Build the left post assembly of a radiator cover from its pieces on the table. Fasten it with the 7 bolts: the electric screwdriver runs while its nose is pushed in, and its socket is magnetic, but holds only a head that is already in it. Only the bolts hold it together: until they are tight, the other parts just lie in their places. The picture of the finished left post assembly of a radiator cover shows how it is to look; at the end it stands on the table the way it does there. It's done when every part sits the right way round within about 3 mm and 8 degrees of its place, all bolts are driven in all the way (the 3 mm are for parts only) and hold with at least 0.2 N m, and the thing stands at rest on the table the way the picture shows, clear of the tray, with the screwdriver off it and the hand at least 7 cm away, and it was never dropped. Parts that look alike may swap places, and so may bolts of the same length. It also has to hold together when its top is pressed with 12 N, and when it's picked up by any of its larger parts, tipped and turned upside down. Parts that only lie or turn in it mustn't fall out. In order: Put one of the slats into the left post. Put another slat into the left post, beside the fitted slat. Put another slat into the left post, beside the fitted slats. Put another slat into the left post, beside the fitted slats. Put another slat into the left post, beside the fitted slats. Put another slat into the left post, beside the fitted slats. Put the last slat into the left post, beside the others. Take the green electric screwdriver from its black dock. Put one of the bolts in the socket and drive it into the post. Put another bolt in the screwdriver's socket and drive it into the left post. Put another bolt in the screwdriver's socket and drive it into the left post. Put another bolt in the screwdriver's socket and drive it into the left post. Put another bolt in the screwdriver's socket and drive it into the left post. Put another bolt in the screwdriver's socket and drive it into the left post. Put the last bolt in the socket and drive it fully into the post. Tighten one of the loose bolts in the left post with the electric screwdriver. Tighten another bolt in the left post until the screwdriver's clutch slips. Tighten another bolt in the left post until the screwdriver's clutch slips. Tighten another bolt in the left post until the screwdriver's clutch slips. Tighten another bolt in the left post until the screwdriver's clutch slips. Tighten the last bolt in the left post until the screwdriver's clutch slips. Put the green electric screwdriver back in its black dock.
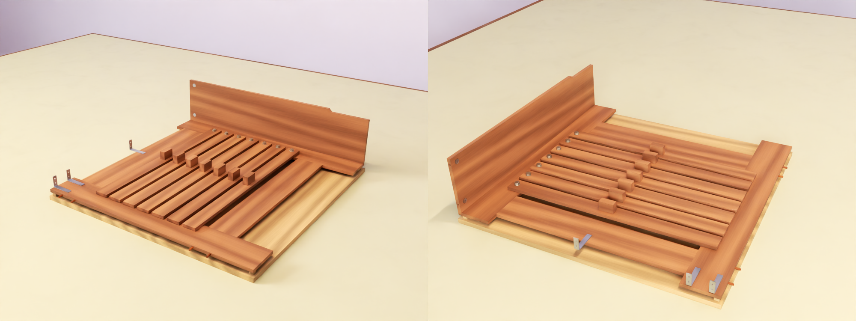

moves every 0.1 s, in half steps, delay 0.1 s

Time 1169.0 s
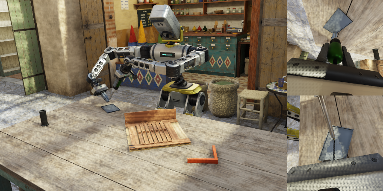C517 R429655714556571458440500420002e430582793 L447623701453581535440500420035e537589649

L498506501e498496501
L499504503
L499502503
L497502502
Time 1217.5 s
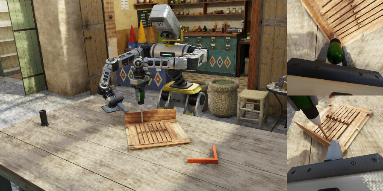C517 R467645632567552448439500421000e439593728 L489626629499600499440499420035e560577632

L518504502
L512506500
L505504497
L502506499
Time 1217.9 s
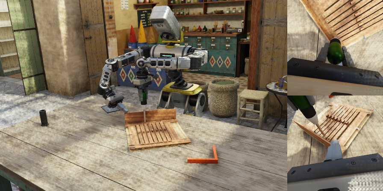C517 R467645632568552448439500421000e438594728 L492627630499600499440499420035e565577631

L498504501
L498506501
L500506500
L501506502
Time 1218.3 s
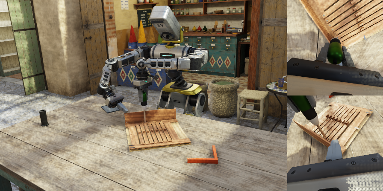C517 R467645632568552448439500421000e439593728 L492629630499600499440499420035e565578631

L501508502
L500510500
hold
hold
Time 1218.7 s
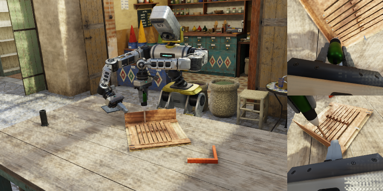C517 R467645632567552448439500421000e439594728 L492629630499600499440499420035e565578631

hold
hold
hold
L499504498
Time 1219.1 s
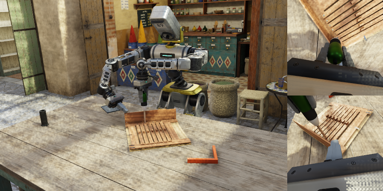C517 R467645632567552448439500421000e439594728 L492629630499600499440499420035e565578631

L499500498
hold
L500500500
hold
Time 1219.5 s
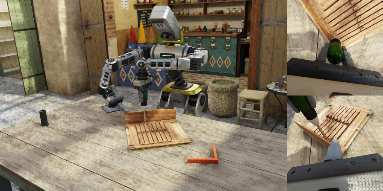C517 R467645632568552448439500421000e439594728 L492629630499600499440499420035e565578631

hold
hold
hold
hold
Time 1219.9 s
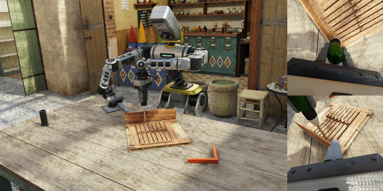C517 R467645632568552448439500421000e439594728 L492629630499600499440499420035e565578631

L500502500
L499506498
L499510498
R499510503 L500512500
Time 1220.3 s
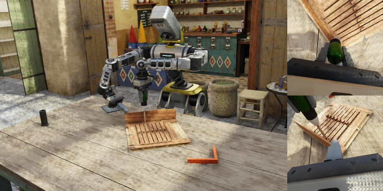C517 R467645632567552448439500421000e439594728 L492629630499600499440499420035e565578631

L500514500
L500514500
L499514498
hold
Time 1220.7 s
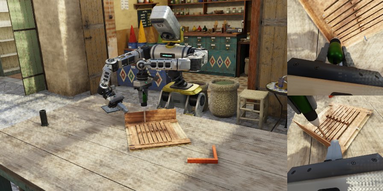C517 R467645632567552448439499421000e439594728 L492630630499600499440499420035e565579631

hold
hold
L499512498
L499514498
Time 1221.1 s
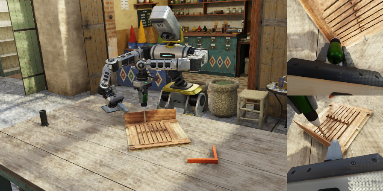C517 R467645632567552448439500421000e438594728 L492630630499600499440499420035e564579631

hold
hold
hold
hold
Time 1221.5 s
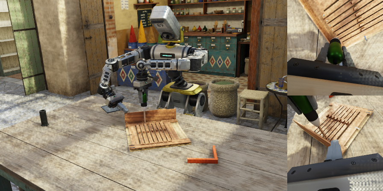C517 R467645632567552448439500421000e438594728 L492630630499600499440499420035e564579631

L501514497
L500516500
hold
hold
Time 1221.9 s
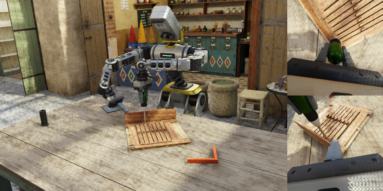C517 R467645632567552448439500421000e438594728 L492630630499600499440499420035e565579631

L499516498
hold
hold
hold
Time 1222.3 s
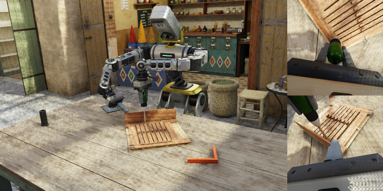C517 R467645632567552448439500421000e439594728 L492630630499600499440499420035e564579631

hold
hold
L500512500
L500502500
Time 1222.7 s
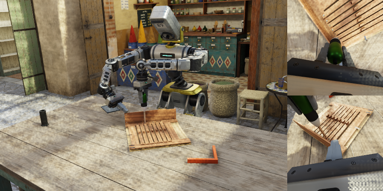C517 R467645632567552448439500421000e439594728 L492630630499600499440499420035e564579631

L499494498
L500488500
L500486500
L502482499
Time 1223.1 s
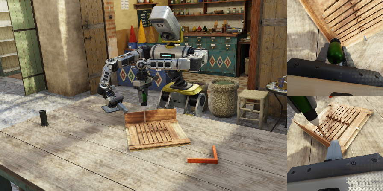C517 R467645632568552448439500421000e438594728 L492628630499600499440499420035e565578631

L504486500
L513492501
L521496503
L524500504
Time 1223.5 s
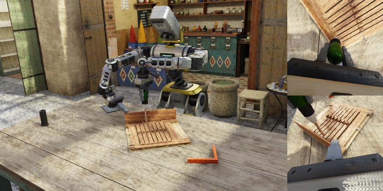C517 R467645632568552448439500421000e438593728 L494626630499600499440499420035e566577630

L519504504
L513506501
L506504501
L502504499
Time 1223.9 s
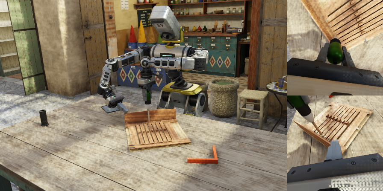C517 R467645632568552448439500421000e438593728 L498627631499600499440499420035e570578629

L499504498
L499504498
L500504500
L500506500
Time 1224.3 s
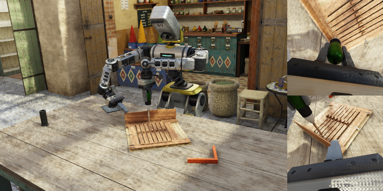C517 R467645632568552448439500421000e438594728 L498628631499600499440499420035e571578629

L499508498
L499510498
hold
L499508498
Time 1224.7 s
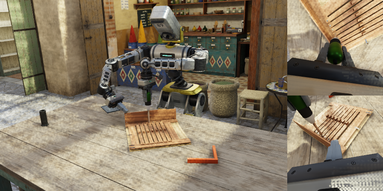C517 R467645632567552448439500421000e439594728 L498629631499600499440499420035e570579629

hold
hold
hold
L499502498
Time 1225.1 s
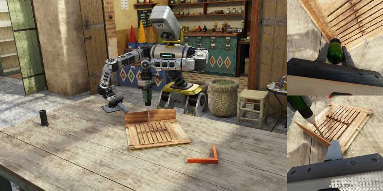C517 R467645632567552448439500421000e438594728 L498629631499600499440499420035e570579629

L501500497
L501500497
L502500499
hold
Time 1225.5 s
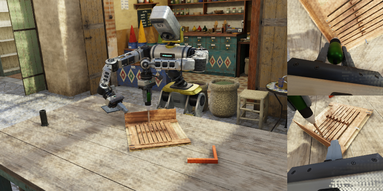C517 R467645632568552448439500421000e438594728 L498629630499600500440499420035e571579629

hold
hold
hold
hold
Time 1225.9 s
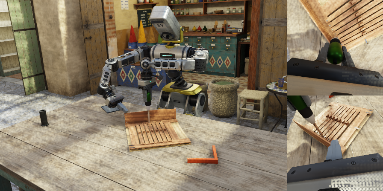C517 R467645632568552448439500421000e438594728 L498629630499600500440499420035e571579629

hold
L500502500
L500506500
L500510500
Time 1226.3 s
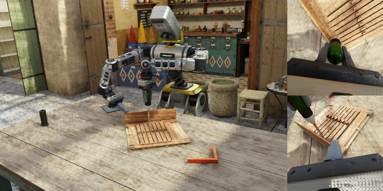C517 R467645632568552448439500421000e438594728 L498629630499600500440499420035e571579629

L500514500
L501514502
L501514502
hold
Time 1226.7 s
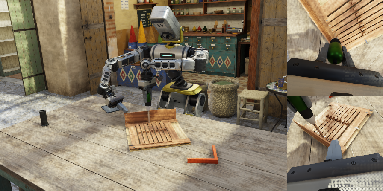C517 R467645632567552448439500421000e439594728 L498630631499600499440498420035e571579629

L500512500
hold
hold
L501512497
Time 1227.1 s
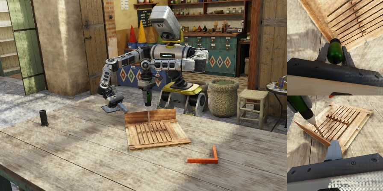C517 R467645632567552448439500421000e438594728 L498630631499600499440498420035e571580629

hold
L500512500
L500512500
hold
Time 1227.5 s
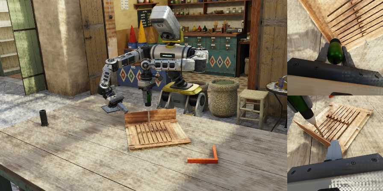C517 R467645632568552448439500421000e438594728 L498630631499600499440499420035e571580629

hold
hold
hold
hold
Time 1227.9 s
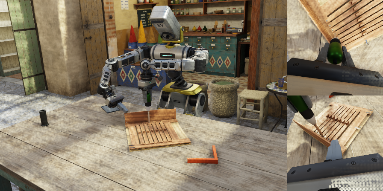C517 R467645632568552448439500421000e438594728 L498630631499600499440499420035e571580629

L500510500
L500502500
L501494497
L501488497
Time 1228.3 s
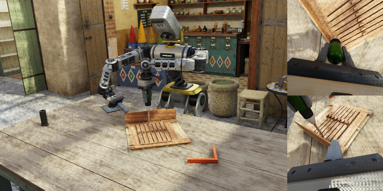C517 R467645632568552448439500421000e438594728 L498629631499600499440499420035e571579629

L499484498
L500480500e498482501
L504486502
L513494501
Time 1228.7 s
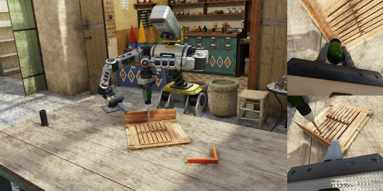C517 R467645632568552448439500421000e439593728 L498626630499600499440499420035e570578629

L518498502
L522500505
L521504503
L513504501
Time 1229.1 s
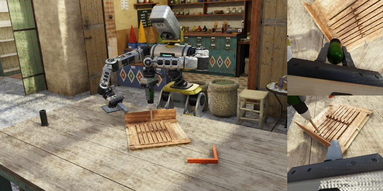C517 R467645632568552448439500421000e439593728 L503627631499600499440499420035e574577628

L504504500
L500506500
hold
L500504500
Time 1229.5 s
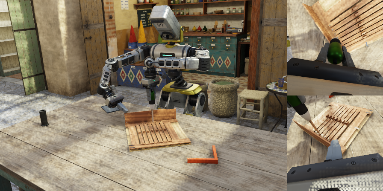C517 R467645632568552448439500421000e439593728 L504628631499600499440499420035e576578628

L500504500
L500504500
L500506500
L500508500
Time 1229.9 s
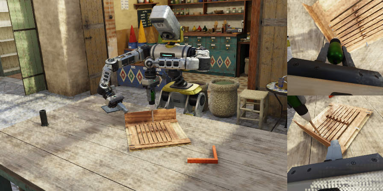C517 R467645632567552448439500421000e439593728 L504628631499600499440499420035e576578628

L499510498
hold
hold
hold
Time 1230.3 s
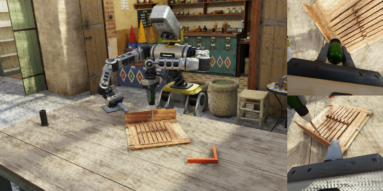C517 R467645632567552448439500421000e439593728 L504629631499600499440499420035e576579628

hold
L499502498
L499500498
L499500498
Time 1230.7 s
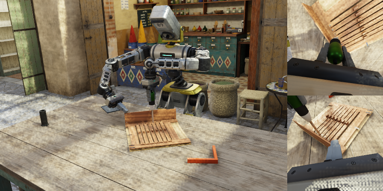C517 R467645632567552448439500421000e439593728 L504629631499600500440499420035e576579628

L499500498
hold
hold
hold
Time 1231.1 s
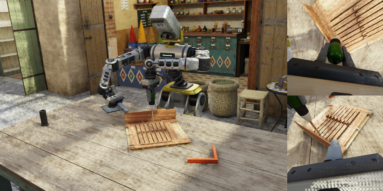C517 R467645632568552448439500421000e439593728 L504629631499600500440499420035e576579628

hold
hold
hold
L499504498
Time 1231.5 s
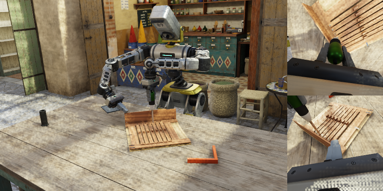C517 R467645632568552448439500421000e439593728 L504629631499600500440499420035e576579628

L499506498
L499510498
L500512500
L502514499
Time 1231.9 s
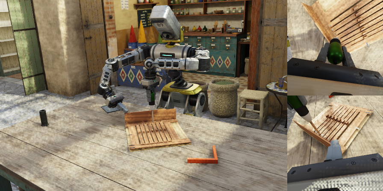C517 R467645632567552448439500421000e439593728 L504629631499600500440499420035e576579628

L502514499
hold
L500512500
hold
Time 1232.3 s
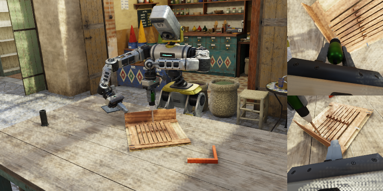C517 R467645632567552448439500421000e439593728 L504630631499600499440499420035e576579628

L499512498
hold
hold
hold
